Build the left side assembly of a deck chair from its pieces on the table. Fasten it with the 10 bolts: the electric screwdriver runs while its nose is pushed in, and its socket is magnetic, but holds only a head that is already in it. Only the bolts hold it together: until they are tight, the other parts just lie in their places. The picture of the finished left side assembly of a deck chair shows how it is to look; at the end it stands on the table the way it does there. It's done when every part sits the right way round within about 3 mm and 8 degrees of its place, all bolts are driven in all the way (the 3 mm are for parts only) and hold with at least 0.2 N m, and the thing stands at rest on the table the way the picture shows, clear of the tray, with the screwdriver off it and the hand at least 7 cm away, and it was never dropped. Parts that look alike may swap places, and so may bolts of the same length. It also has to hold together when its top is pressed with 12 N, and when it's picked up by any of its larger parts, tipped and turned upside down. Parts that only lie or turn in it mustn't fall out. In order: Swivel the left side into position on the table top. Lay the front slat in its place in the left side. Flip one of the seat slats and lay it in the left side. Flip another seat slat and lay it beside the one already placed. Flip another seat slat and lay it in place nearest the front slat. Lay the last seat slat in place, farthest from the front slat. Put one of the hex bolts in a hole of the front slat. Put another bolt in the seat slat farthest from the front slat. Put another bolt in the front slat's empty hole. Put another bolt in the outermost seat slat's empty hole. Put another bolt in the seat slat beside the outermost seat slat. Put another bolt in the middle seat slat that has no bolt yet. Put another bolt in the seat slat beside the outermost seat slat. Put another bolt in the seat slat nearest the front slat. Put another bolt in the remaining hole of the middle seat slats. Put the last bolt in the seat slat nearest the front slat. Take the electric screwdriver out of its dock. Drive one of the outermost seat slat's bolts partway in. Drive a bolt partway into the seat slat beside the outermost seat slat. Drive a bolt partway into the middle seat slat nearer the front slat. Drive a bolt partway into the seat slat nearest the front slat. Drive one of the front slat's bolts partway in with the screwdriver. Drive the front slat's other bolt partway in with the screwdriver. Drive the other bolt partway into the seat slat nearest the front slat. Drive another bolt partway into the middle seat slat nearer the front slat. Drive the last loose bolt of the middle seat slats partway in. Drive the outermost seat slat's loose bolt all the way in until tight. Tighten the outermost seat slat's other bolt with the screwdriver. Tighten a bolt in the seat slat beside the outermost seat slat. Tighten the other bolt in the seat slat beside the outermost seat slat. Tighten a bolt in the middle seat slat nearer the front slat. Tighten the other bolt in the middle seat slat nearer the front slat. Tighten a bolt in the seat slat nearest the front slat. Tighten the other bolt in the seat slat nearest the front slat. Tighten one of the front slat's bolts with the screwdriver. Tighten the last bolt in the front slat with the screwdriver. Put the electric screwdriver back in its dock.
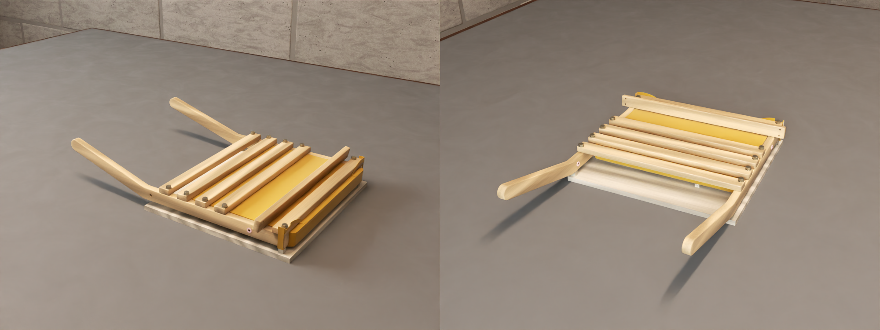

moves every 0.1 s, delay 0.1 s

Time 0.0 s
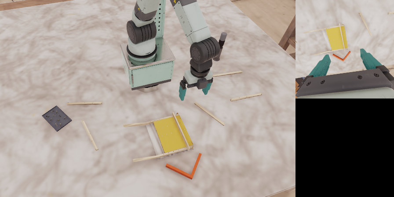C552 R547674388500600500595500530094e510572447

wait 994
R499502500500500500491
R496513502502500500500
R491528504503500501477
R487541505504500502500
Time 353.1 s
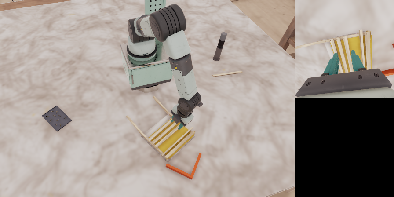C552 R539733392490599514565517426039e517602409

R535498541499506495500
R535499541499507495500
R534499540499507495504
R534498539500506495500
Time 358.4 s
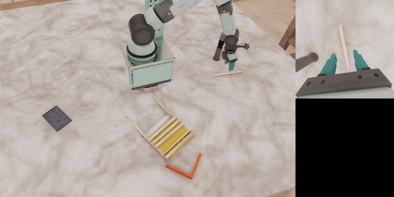C552 R627735496521598504518500402053e569610495

R512529503497500514500
R507524503498500509500
R503518501499500504504
R501511500
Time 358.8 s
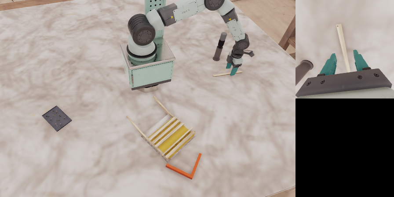C552 R632748497500600500518500402053e577631502

R500507499500500500504
R501504500500500499504
R500502500500500499504
R500500500500500500493
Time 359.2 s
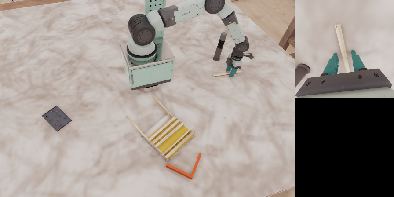C552 R633751497500600500518500402040e577633502

hold
hold
R500500500500500500493
R500500500500500500493
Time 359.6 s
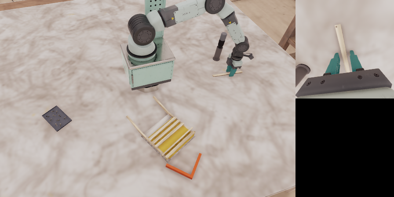C552 R633751497500600500518500402029e577633502

R500500500500500500496
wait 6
R500500500500500500493
hold
hold
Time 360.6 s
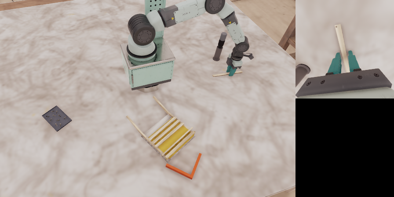C552 R633751497500600500518500402025e577633502

R500500500500500500493
hold
R500500500500500500495
hold
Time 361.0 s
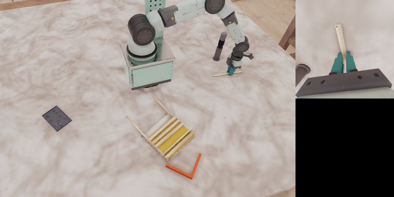C552 R633751497500600500518500402014e577633502

R500500500500500500495
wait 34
R500497500
R499487500
R498477499499499500500
R493472494496495502500
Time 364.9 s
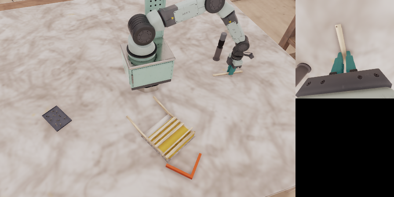C552 R633747497500600500519500402013e576629503

R488472489492491504500
R484481484490489506500
R482489482489488507500
R482492481489487507500
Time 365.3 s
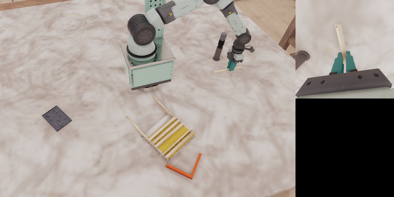C552 R627737492495599487533490406013e572622507

R482492481489488508500
R482491481489488509500
R483490481489488509500
R482490482489488509500
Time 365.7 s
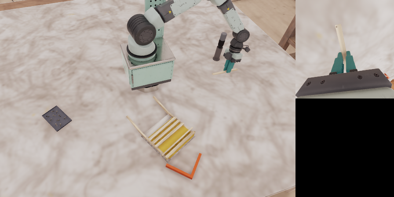C552 R620734484488595472549481415013e570621511

R482490482490488510500
R483491481490488511500
R483491481490489511500
R483490482491490511500
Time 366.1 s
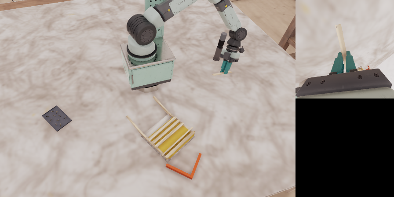C552 R612730476481587455567478429013e567621516

R482490482491490512500
R483490482491490513500
R483490483491490513500
R482489483491490514500
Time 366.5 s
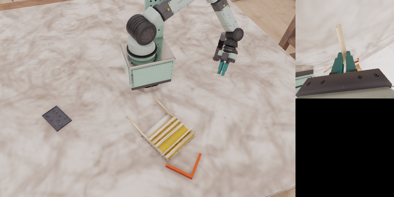C552 R605725468475576440581482444013e566622520

R481489483491491514500
R483489483492492514500e500502501
R482490483492493515500
R482490483492493515500e502502499
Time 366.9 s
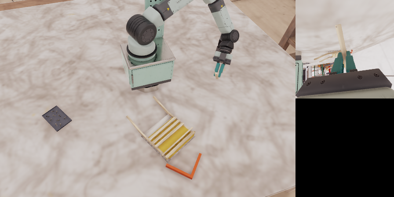C552 R597720460470561427590494458013e565623523

R482489483492493515500
R483489484493494515500e502503498
R484491485494495514500
R491495491496498507500
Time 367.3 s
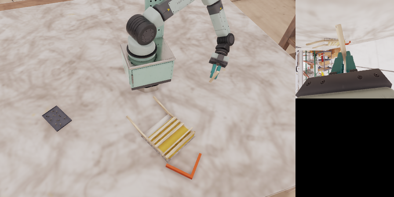C552 R588715452465543417594514468013e566624522

hold
hold
R500500500500500500500
hold
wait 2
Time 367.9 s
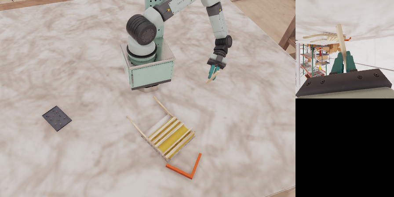C552 R586714450464539415593516468013e566625523

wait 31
R499500497502499502500
R495500492507496506500
R492500487511494509500
R492499484513493510500
R492499483513492510500
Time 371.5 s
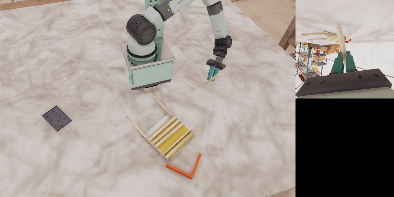C552 R585714447465544417593526475013e566621519

R491499483513492510500
R490499483512492510500
R489499483512491510500
R489499483512490509500
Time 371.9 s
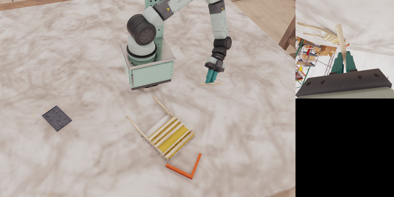C552 R581714439467555423590544493013e566612509

R488500484512490509500
R488501485511491509500
R487500486511491508500
R487500486510491507500
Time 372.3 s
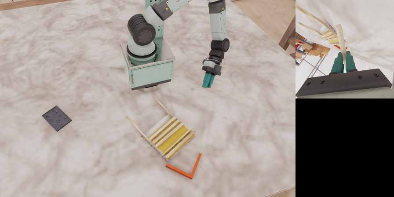C552 R575714432470564429582556515013e564605499

R486500483510490507500
R484501482511489508500
R483502483512488508500
R484502484511488507500
